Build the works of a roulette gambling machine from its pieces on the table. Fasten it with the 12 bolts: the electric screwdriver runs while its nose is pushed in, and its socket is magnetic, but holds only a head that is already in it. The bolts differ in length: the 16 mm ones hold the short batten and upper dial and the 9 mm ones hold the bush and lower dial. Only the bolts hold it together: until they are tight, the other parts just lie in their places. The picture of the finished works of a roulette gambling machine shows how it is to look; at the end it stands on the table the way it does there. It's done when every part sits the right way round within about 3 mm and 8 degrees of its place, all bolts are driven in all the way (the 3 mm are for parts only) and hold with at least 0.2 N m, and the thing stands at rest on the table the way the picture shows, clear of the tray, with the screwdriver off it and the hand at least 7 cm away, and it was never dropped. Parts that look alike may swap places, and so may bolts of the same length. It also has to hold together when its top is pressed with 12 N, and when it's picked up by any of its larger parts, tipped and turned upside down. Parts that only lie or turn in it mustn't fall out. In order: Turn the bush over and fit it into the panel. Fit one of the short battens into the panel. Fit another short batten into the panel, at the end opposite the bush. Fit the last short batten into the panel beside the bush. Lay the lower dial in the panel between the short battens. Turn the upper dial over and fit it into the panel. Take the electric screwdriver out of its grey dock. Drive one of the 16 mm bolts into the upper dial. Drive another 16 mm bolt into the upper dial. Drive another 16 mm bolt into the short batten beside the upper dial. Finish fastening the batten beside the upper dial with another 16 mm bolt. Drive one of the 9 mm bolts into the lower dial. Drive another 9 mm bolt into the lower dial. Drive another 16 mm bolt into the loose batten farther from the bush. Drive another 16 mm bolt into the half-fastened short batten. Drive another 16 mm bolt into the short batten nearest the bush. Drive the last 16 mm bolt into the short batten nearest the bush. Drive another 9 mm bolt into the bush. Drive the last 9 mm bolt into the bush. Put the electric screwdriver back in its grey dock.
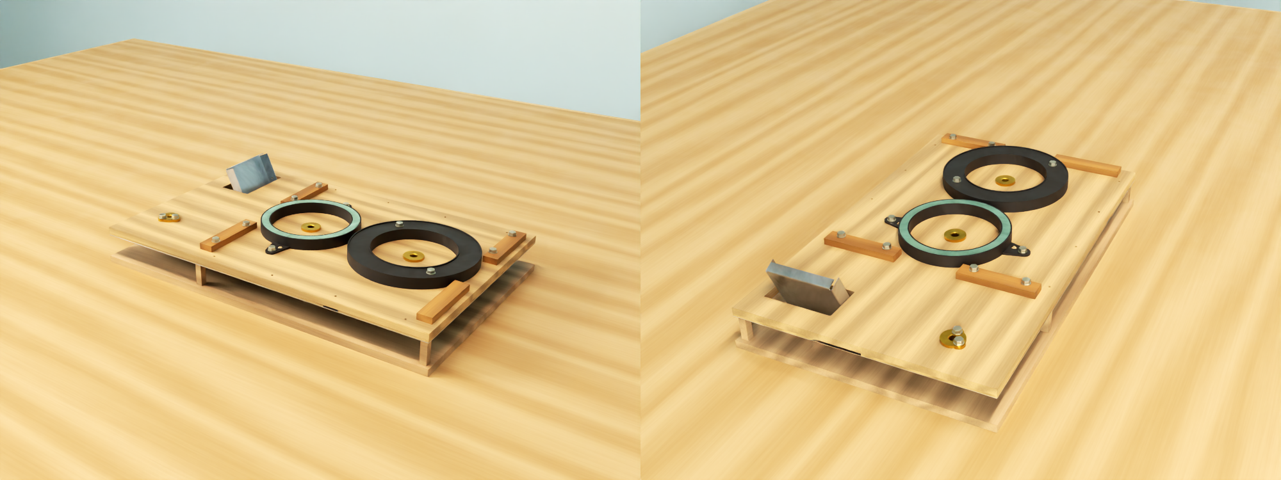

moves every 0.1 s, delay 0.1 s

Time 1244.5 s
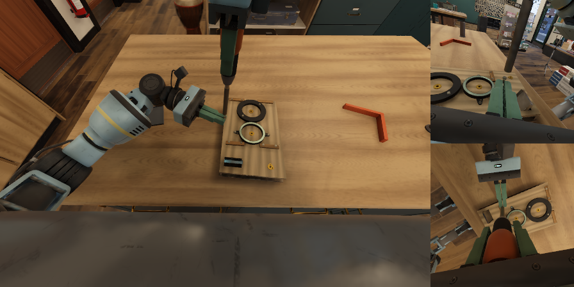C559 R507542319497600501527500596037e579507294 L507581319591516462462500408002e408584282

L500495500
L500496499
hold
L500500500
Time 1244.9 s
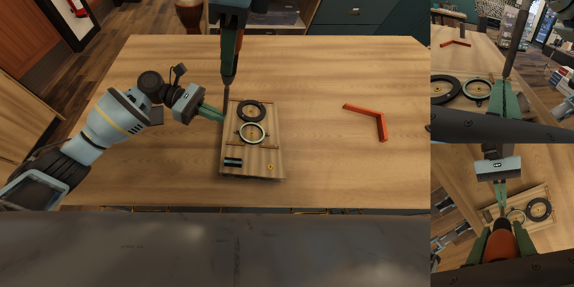C559 R507542319497600501527500596037e579507294 L507580319591516462462500408002e407583282

hold
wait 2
L500498500
L499495500
L499493500
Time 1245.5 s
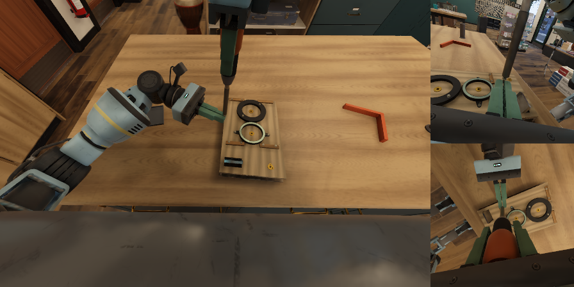C559 R507542319497600501527500596037e579507294 L507579319591516462462500408002e407583282

L500492500
L500491500
L500490500
hold
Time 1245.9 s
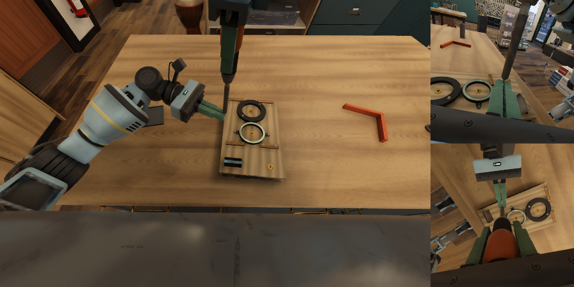C559 R507540319497600501527500596037e578507293 L507577319591517462462500408002e407582283

L500495500499500498500
L500500500
L500504499
L500503499
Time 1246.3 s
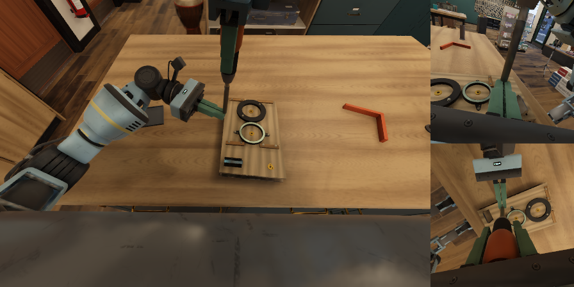C559 R507541319497600501527500596037e578507293 L507577319591516462462500408001e407583282

hold
hold
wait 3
L500500500500500500514
L500500500500500500510
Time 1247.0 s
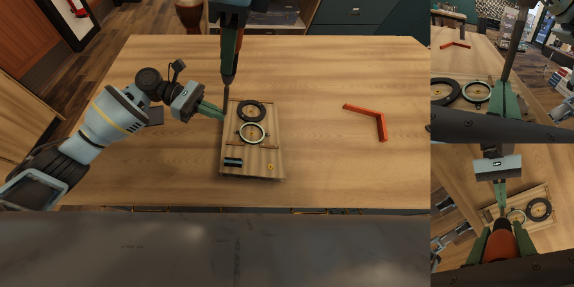C559 R507541319497600501527500596037e579507294 L507577319591516462462500408001e407583282

hold
hold
R500497500 L498500501
R500495500 L495499502
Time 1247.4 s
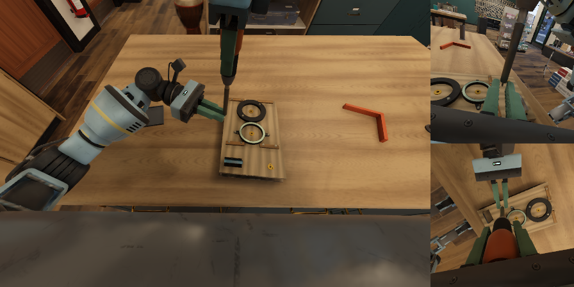C559 R507542319497600501527500596037e579507294 L507577319591516462462500408011e407583282

R500493499 L493498502
R500493499 L492499502501501500500
R504495497 L489500503505501500500
R511497493 L485500505512502499500
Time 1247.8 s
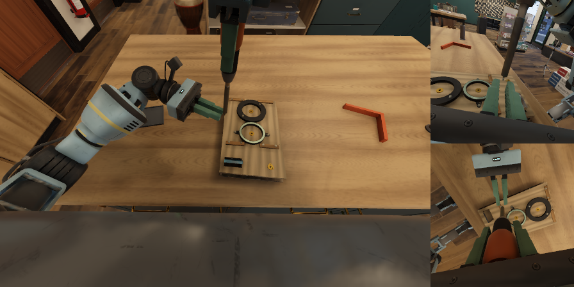C559 R507539319497600501527500596037e579506293 L504577320591516462461501408011e405582282

R515500490 L482502505520505499500
R514502490 L481505506528507498500e492491501
R512504491 L481508506533509498500
R511505492 L481509507535511498500
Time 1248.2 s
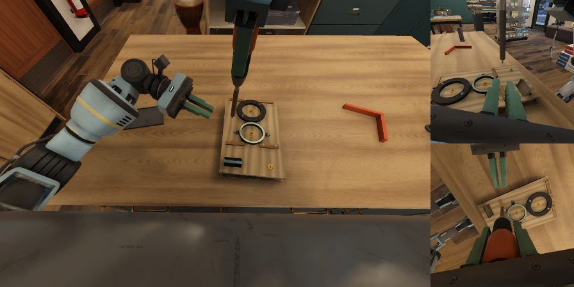C559 R513540315497600501527500596037e586507292 L496578322588527462454533417011e402579282

R511506492 L482509506536513498500
R511506492 L482508505536514499500
R511507492 L481509505535516499500
R511508491 L481509505534518499500
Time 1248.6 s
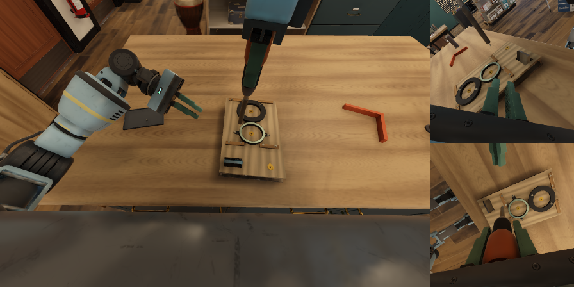C559 R518544311497600501527500596037e592510290 L486583325581547465442573464011e400577283

R512508491 L481509506533519499500
R513507491 L482509506532520500500e494492502
R514507491e516502493 L482509505531522500500
R514507491 L481508504531523500500
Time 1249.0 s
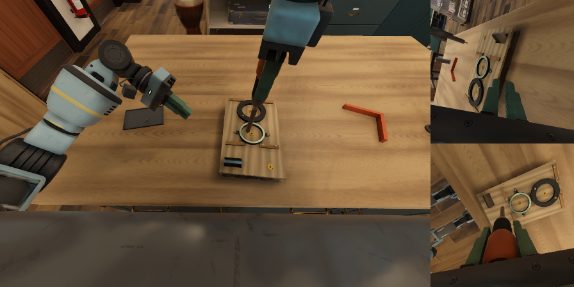C559 R524548307497600501527500596037e598512288 L478587328571563469440578520011e398574283

R514507491 L480508505530524501500
R513508491 L480508505528526502500
R513507491 L480508505527527502500
R513507491 L481508506526528502500
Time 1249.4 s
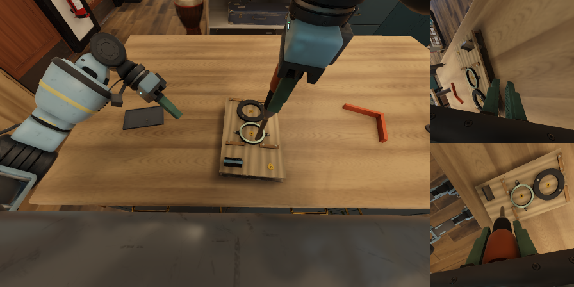C559 R529551303497600501527500596037e605514285 L471589329561575474455560566011e395571283

R513507491 L480508506525529503500
R512507492 L480508506523530503500
R511508492 L480507506522531504500e494490500
R511508493 L479506507521532505500
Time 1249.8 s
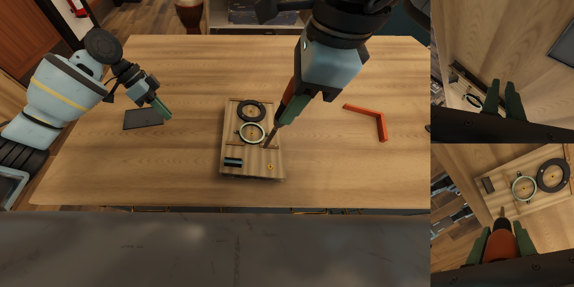C559 R535554299497600501527500596037e611516282 L462593332547586480490528596011e393568283

R511508493 L479506507520532505500
R510507493 L479507506518533505500
R508506494 L478507506516534506500
R507506495 L478506506515535507500
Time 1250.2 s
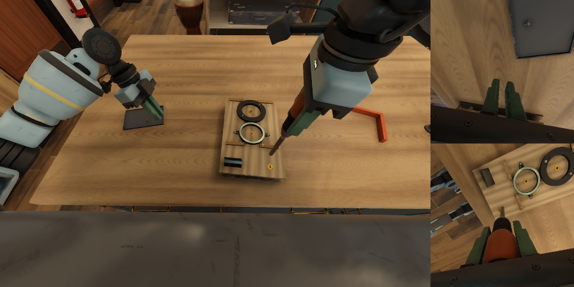C559 R539559296497600501527500596037e615519279 L452596335531594487538501593011e391565283

R506506496 L479506505514536508500
R506505497 L479506505513536508500
R505504497 L479506505511535508500
R503503498 L481506505508534509500
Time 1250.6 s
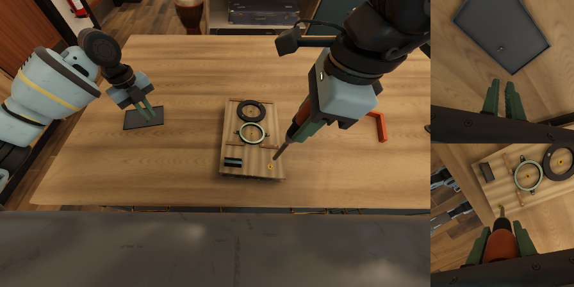C559 R542561295497600501527500596037e618521278 L443599337515599494581492559011e388563282

R502502499 L483507505507531509500
L486510505505524507500
R500501500 L491513503503516504500
R500501499 L496515502501508502500
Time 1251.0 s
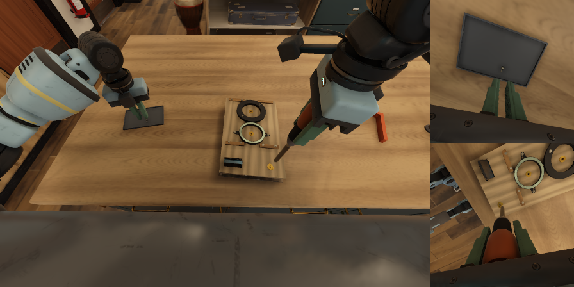C559 R543562294497600501527500596037e619522277 L436603339502600499598498520011e387562281

R500501499 L500513501500503501500
L501509501e500500500
L501505501
hold
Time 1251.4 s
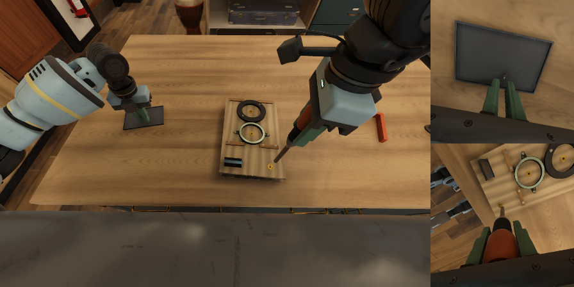C559 R543563294497600501527500596037e619522277 L435608340500600500599500515011e387562281

hold
hold
hold
hold
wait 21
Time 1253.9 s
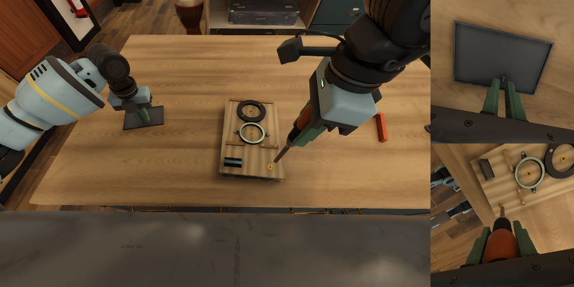C559 R543563294497600501527500596037e619522277 L436608340500600500599500515011e387562281

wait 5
R500500500 L500502499
R499502500 L501504499501499500500
R498504500 L501506499501498500500
R498505500 L500506499500498500500
R498505500 L500506499
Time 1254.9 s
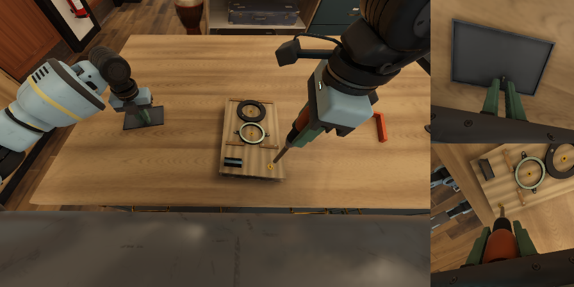C559 R542565294497600501527500596037e618523278 L436610340500600501599499517011e387564281

R498505500 L500506500500500500489
R498504501 L500504500
R498503501 L500502500
R498502501
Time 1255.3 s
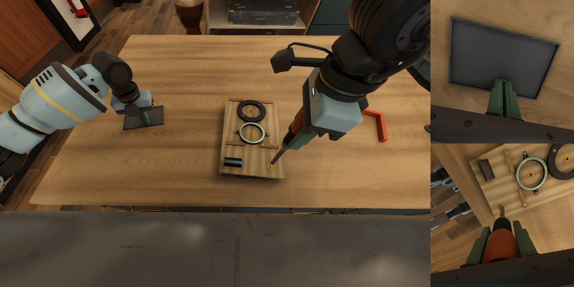C559 R541567294497600501527500596037e618524279 L436612340500600501598500518001e387564280

hold
R500499500
hold
hold
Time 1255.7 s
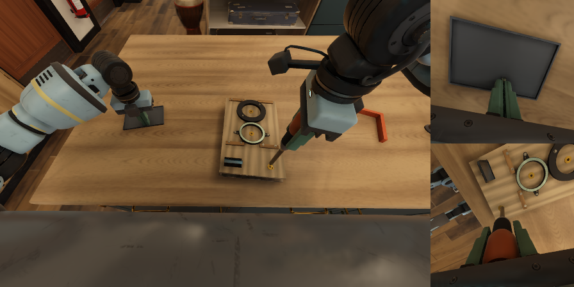C559 R541568294497600501527500596037e618524279 L436612340500600501598500517001e387564280

hold
hold
hold
hold
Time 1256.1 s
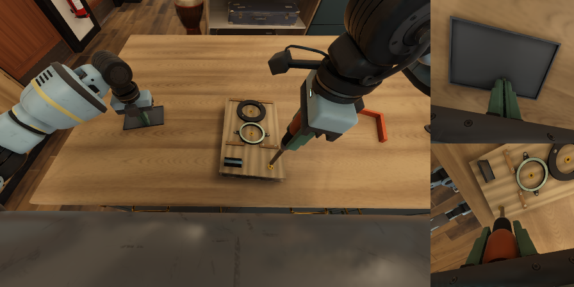C559 R541567294497600501527500596037e618524279 L436612340500600501598500517001e387564280

hold
hold
hold
hold
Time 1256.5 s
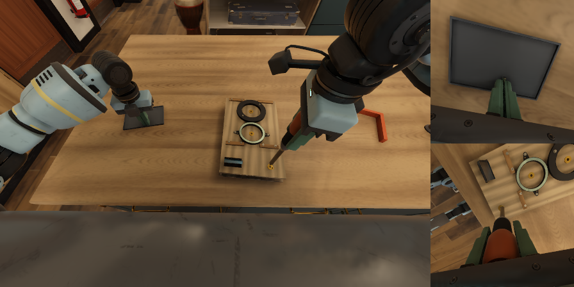C559 R541567294497600501527500596037e618524279 L436612340500600501598500517002e387564280

hold
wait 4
R500500501
R500501501
R500502500
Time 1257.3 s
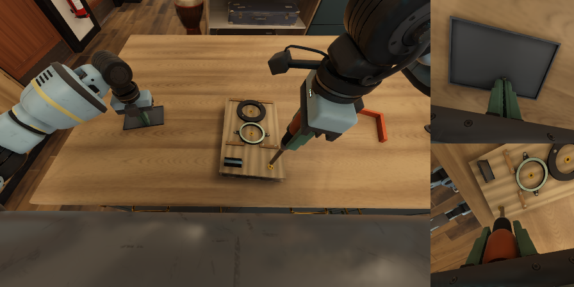C559 R541568295497600501527500596037e618524279 L436612340500600501598500517002e387564280

R500502500
Re501498498
Le500500500
Re501500499
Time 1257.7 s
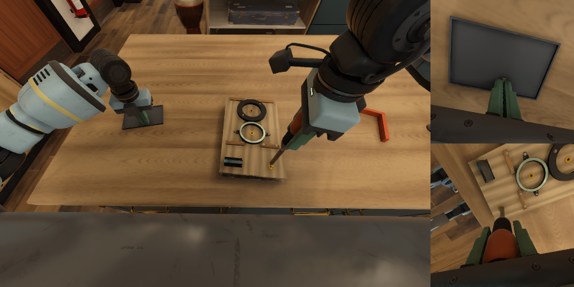C559 R541567294497600501527500596037e618522278 L436610339500600500598500517002e387563280

Le501498499
Re501503500
R500500500499500500500 Le501497499
Re500503501
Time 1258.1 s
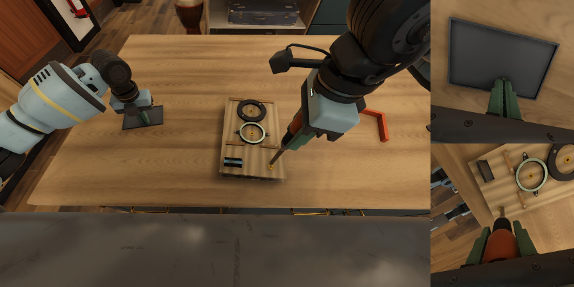C559 R541567294497600501527500596037e618522278 L436610340500600501598500517002e387564280

hold
hold
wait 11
R500499499
R501498499
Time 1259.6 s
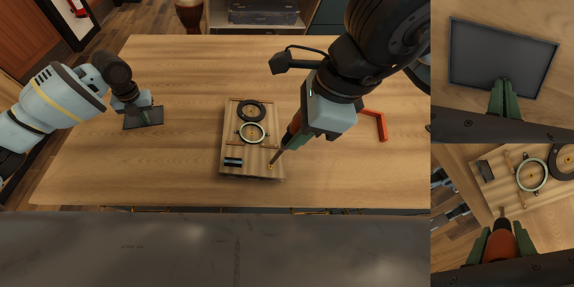C559 R541568295497600501527500596037e618523278 L436611340500600501598499517002e387564280

R501497499
hold
R500499500
R500502500
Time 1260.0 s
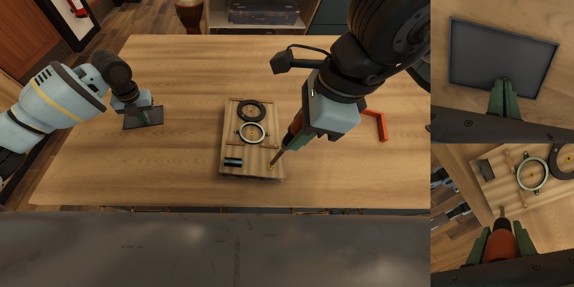C559 R541567294497600500527500596037e618523278 L436611340500600501598499517002e387564280

R500503500
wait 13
R500501500
R500499501
R499497501
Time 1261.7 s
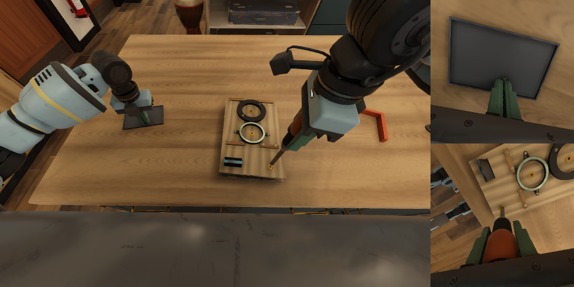C559 R542568294497600500527500596037e618523278 L436611340500600501598499517002e387564280

R499497501
R500498501
R500501501
R500503501
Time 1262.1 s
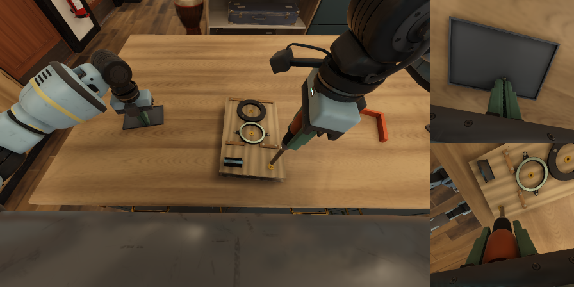C559 R541567295497600500527500596037e618523278 L436611340500600501598499517002e387564280

R500502500
hold
hold
hold
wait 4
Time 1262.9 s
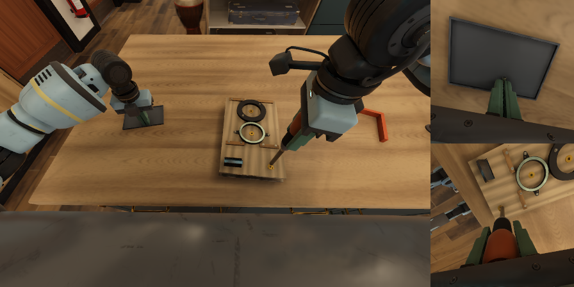C559 R541568295497600500527501596037e618524278 L436611340500600501598499517002e387564280

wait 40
R500500500
R499502500
R499504500
R500504500
R500505501
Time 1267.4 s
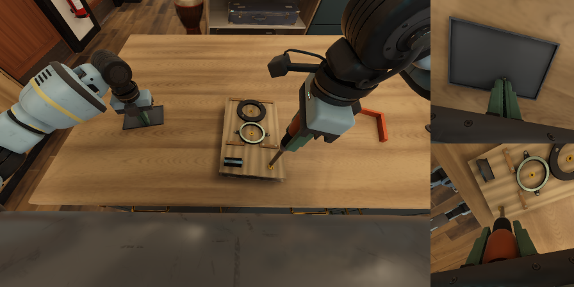C559 R541569295497600500527500596037e618524278 L436611340500600501598499517002e387564280

hold
hold
hold
R500503500
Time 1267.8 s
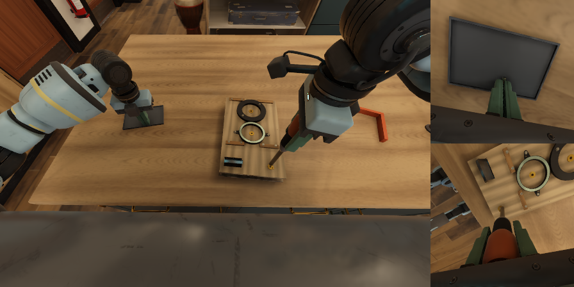C559 R541570295497600500527501596037e618524279 L436611340500600501598499517002e387564281

hold
hold
R500503501
hold
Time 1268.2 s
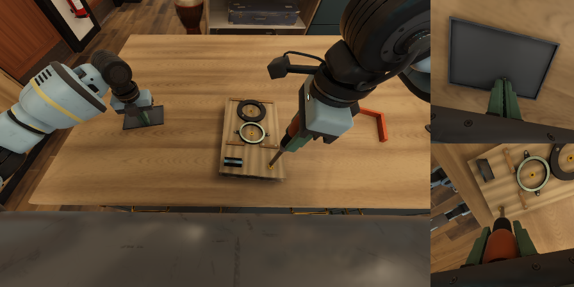C559 R541570295497600500527501596037e618525279 L436611340500600501598499517002e387564281

hold
hold
R500503500
R500504500
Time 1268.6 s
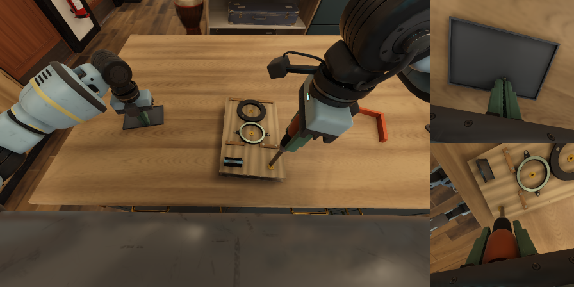C559 R541570295497600500527501596037e618525279 L436611340500600501598499517002e387564281

hold
hold
L500500499
L500497499
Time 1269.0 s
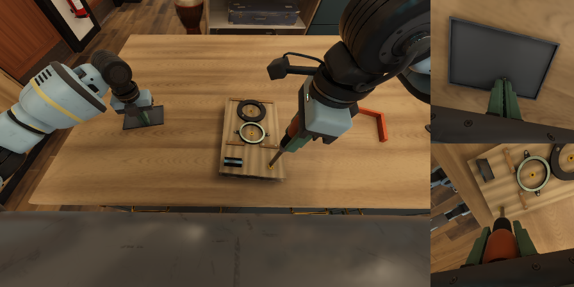C559 R541570295497600500527501596037e618525279 L436611340500600501598499517002e387564281

R500504501 L500494499
L500491500
L504490500501501500500
L511488500502502499500
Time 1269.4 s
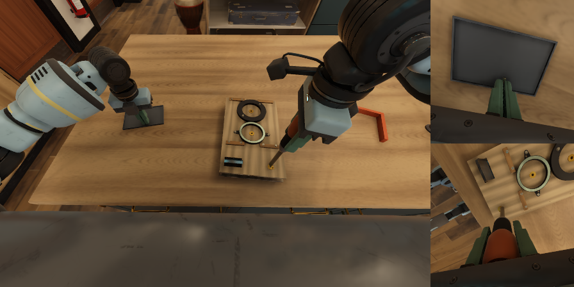C559 R541570295497600500527501596037e618525279 L436608339501600501599499517002e387563281

L521488500504505498500
L533490500507508497500
R500504500 L543492499509510496500
L549494498510511495500
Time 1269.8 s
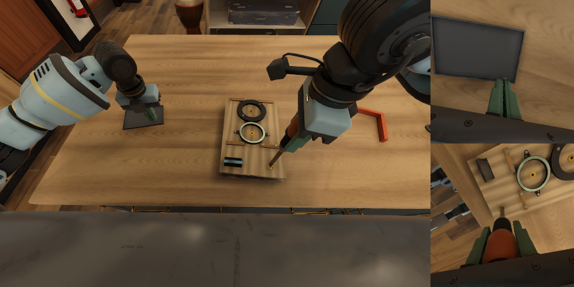C559 R541570295497600500527501596037e618525279 L450603339505599511600494506002e391563283

L552495497511511495500
L551494498511512496500
L550493499512512497500
L550493501512511497500
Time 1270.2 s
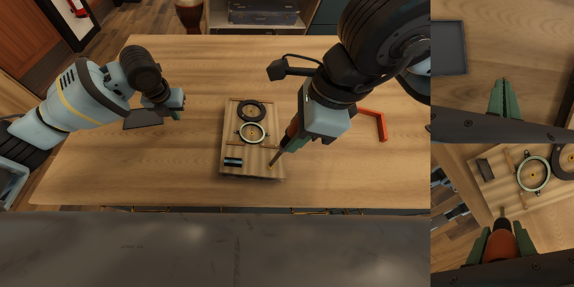C559 R541570295497600500527501596037e618525279 L475600338515595528598489484002e399566288

R500504501 L550495500512511497500
L550496499513512497500
L550497498513511498500
L551495498513510498500
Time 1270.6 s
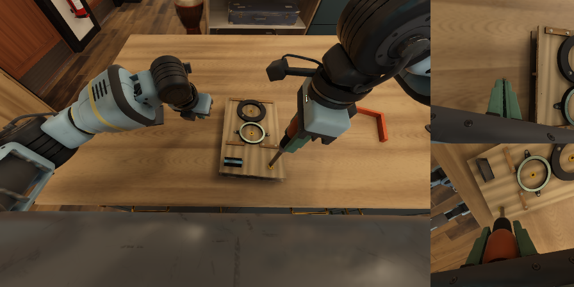C559 R541571295497600500527501596037e618525279 L495599338523589540594490468002e411568292

L551495499513510499500
L548496499513510500500
L542500498511508500500
L533504498509506499500
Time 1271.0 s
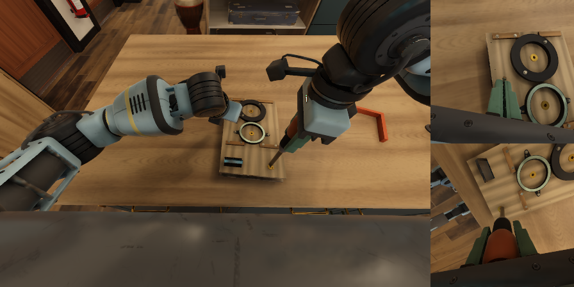C559 R541571295497600500527501596037e618525279 L518597337531579553588498452002e425569295

L522509499506504499500
L511512500503502500500
L504511500501501500500
L501509499
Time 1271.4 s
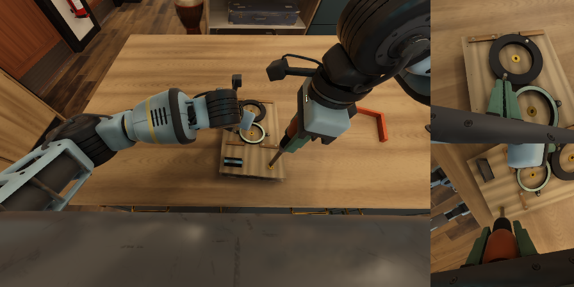C559 R541571295497600500527501596037e618525279 L522601337533577555586500450002e429571295

L500507499
L500505500
L500506500
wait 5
R500499500
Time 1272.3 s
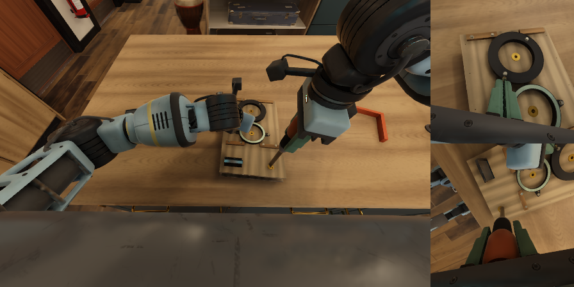C559 R541571295497600500527501596037e618525279 L522602337533576556586500450002e429572295

R500494500
R499492500
R499488501
R500491501
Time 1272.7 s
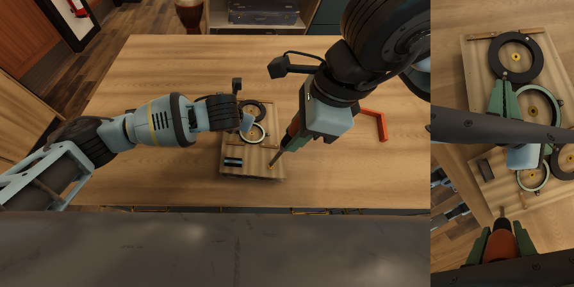C559 R541568294497600501527500596037e618523279 L522602337533576556586500450002e429572295

hold
hold
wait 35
R500497500 L501503500
R500494501 L501500500
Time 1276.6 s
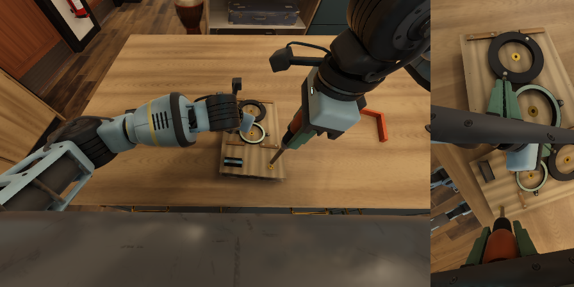C559 R541567295497600500527500596037e618523279 L522602337533576556586500450002e429571295

R496489504 L501496500
R490484507 L500492500500501499500
R482478513 L497488498503504497500
R476475518 L494486494505508494500
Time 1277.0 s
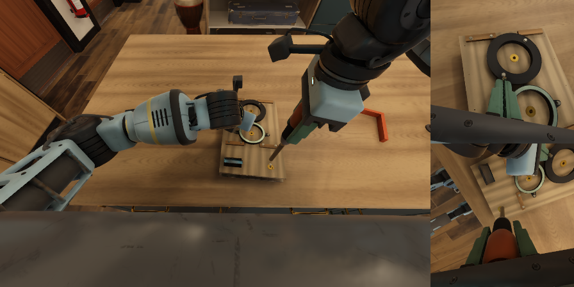C559 R538561297497600500527501596037e613520282 L522600336534576556586499448002e427570295

R470473523 L490484489508513489500
R467472526501500500500e464480516 L486483485512518484500
R465472526 L483482481516521480500
R465473525 L481482477518522478500
